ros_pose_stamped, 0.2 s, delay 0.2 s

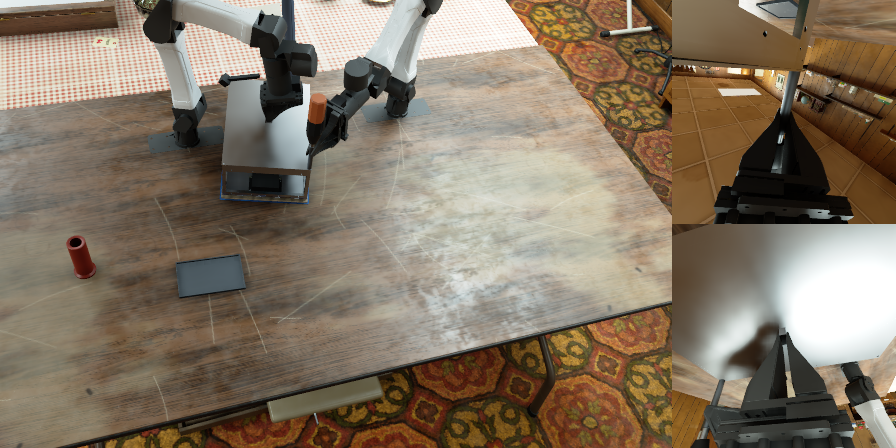R 171 -105 906, 2 18 -98, -97 25 2, 7. L 341 -44 939, 61 -79 -11, 79 62 -3, 10. Camera 1401 -410 2071, -58 25 -78, 29 95 9
right_pose: {position: {x: 0.1714, y: -0.1054, z: 0.9061}, orientation: {x: -0.607, y: 0.790, z: 0.063, w: 0.062}}
right_gripper: {position: 0.0072}
left_pose: {position: {x: 0.3413, y: -0.0436, z: 0.9388}, orientation: {x: 0.317, y: 0.674, z: -0.303, w: 0.594}}
left_gripper: {position: 0.0097}

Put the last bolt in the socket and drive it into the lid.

right_pose: {position: {x: 0.1713, y: -0.1053, z: 0.9063}, orientation: {x: -0.607, y: 0.790, z: 0.064, w: 0.062}}
right_gripper: {position: 0.0000}
left_pose: {position: {x: 0.3413, y: -0.0436, z: 0.9388}, orientation: {x: 0.318, y: 0.674, z: -0.303, w: 0.594}}
left_gripper: {position: 0.0000}
